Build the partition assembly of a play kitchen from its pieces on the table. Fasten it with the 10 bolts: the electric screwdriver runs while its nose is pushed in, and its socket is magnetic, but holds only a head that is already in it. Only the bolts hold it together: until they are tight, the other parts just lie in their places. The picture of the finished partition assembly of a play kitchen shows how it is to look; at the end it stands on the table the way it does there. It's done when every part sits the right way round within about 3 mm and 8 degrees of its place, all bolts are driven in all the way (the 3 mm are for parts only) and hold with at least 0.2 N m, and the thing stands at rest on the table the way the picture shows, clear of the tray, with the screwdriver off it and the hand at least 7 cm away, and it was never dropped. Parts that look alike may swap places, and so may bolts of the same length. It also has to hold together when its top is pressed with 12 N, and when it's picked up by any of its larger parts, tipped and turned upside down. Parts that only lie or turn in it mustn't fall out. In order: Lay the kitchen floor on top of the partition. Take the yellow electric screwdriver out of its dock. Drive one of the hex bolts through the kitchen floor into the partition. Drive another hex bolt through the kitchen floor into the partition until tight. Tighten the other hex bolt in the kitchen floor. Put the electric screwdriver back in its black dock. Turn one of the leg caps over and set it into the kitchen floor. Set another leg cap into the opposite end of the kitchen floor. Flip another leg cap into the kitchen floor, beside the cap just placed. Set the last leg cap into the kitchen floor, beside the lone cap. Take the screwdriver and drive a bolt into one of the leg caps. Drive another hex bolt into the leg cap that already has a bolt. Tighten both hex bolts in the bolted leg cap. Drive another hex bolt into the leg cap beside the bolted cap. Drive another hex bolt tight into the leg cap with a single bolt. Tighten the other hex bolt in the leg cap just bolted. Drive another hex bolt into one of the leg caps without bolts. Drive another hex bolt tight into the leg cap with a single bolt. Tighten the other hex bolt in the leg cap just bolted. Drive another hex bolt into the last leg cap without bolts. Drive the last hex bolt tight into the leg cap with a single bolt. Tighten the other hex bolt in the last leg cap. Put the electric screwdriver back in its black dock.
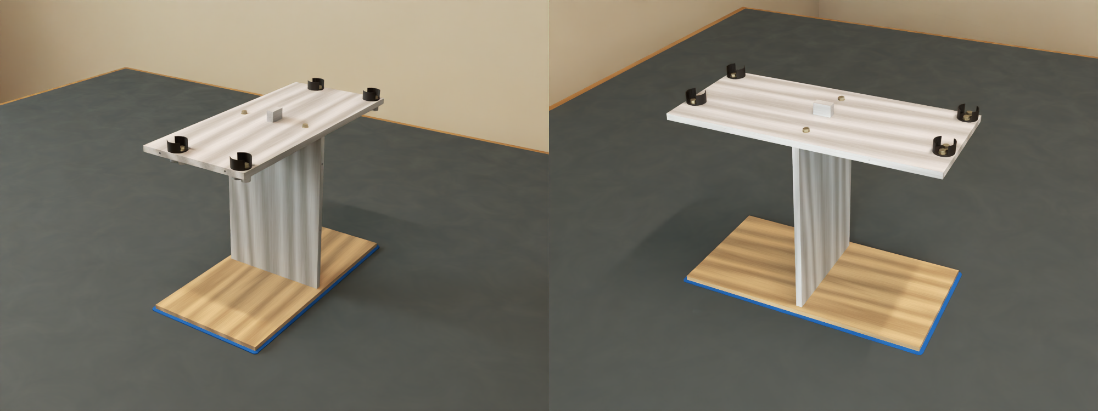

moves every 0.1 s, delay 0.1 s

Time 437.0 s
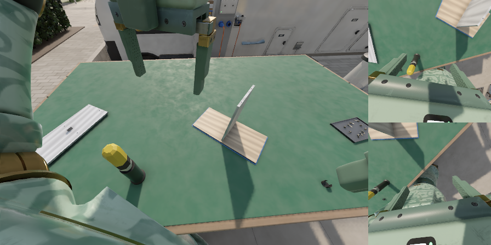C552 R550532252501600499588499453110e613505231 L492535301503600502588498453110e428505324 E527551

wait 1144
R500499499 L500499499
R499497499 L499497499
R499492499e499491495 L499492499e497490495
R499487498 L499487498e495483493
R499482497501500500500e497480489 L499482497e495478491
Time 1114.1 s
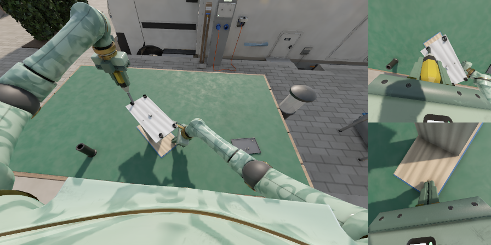C557 R483668328443582506510500599002e557605269 L433592360502600503600498490033e395558302 E505557

hold
hold
hold
hold
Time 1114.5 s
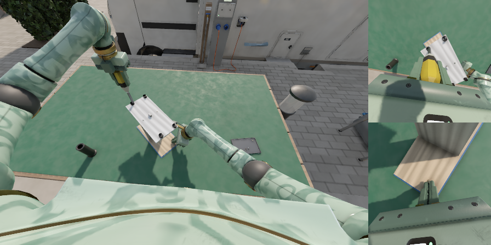C557 R483668328443582506510500599002e557605269 L433592360502600503600498490033e395558302 E505557

hold
hold
hold
hold
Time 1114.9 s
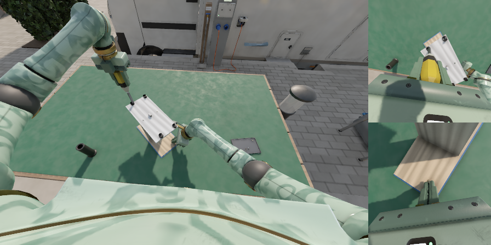C557 R483668328443582506510500599002e557605269 L433592360502600503600498490033e395558302 E505557

hold
hold
hold
hold
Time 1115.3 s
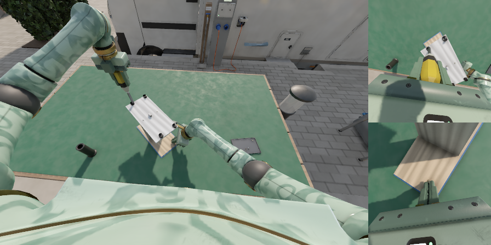C557 R483668328443582506510500599002e557605269 L433592360502600503600498490033e395558302 E505557

hold
L500501500
L501500500
L501499500
hold
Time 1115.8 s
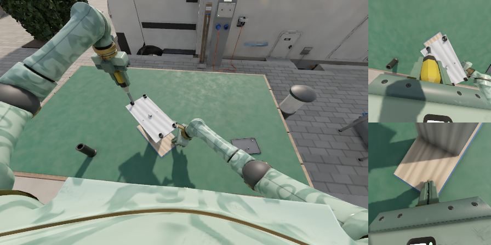C557 R483668328443582506510500599002e557605269 L433592360502600503600499490033e395557302 E505557

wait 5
L500501500
L500503499
L500504499
hold
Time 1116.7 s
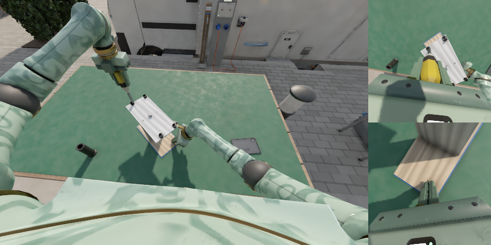C557 R483668328443582506510500599002e557605269 L433593360502600504600499490033e395558302 E505557

L500503500
hold
hold
hold
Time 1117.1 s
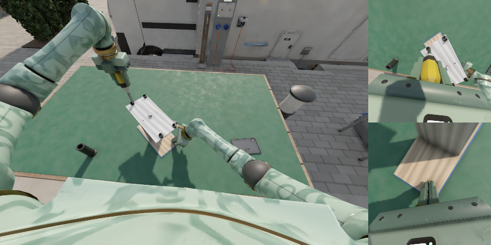C557 R483668328443582506510500599002e557605269 L433593360502600503600499490033e395558302 E505557

hold
hold
hold
hold
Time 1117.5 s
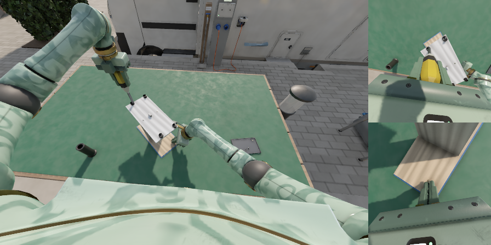C557 R483668328443582506510500599002e557605269 L433593360502600503600499490033e395558302 E505557

hold
hold
hold
hold
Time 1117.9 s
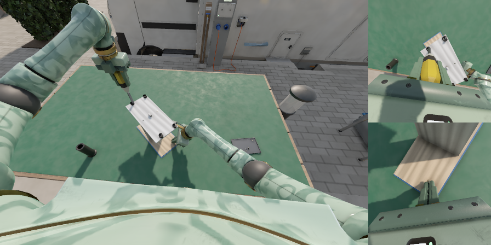C557 R483668328443582506510500599002e557605269 L433593360502600503600499490033e395558302 E505557

L500501500
L500499499
L499498499e501503500
hold
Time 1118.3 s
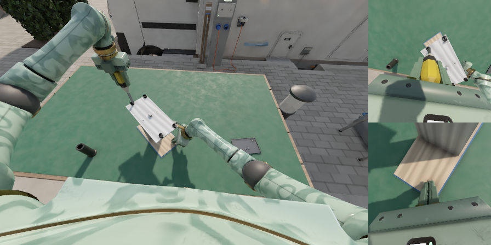C557 R483668327443582506510500599002e557605269 L433592360502600503600499490033e395558301 E505557

hold
hold
hold
hold
hold
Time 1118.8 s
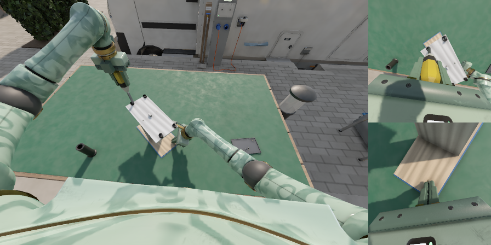C557 R483668327443582506510500599002e557605269 L433592359502600503600498490033e395559301 E505557

hold
hold
hold
hold
hold
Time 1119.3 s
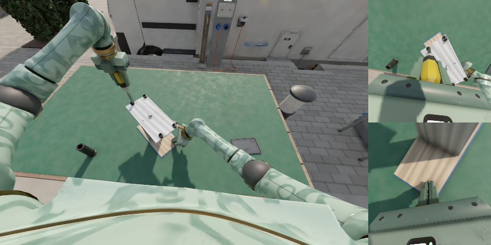C557 R483668327443582506510500599002e557605269 L433592359502600503600498490033e395559301 E505557

hold
hold
hold
hold
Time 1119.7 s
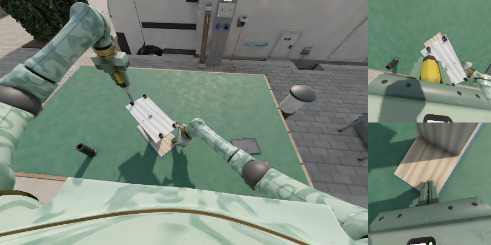C557 R483668327443582506510500599002e557605269 L433592359502600503600498490033e395559301 E505557

hold
hold
hold
hold
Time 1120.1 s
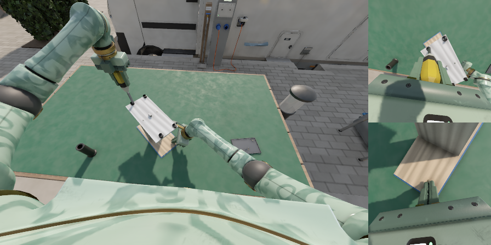C557 R483668327443582506510500599002e557605269 L433592359502600503600498490033e395559301 E505557

hold
hold
hold
hold
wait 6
